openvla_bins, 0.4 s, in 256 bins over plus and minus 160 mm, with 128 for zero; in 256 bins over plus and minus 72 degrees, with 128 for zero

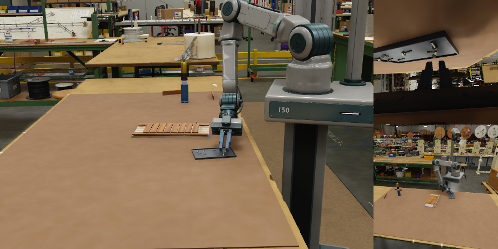R 133 81 1535, -16 76 -63, 98 4 -20, 11. Base. Camera 547, -2 -96 -28

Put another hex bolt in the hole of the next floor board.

128 136 130 128 129 128 26 128 128 128
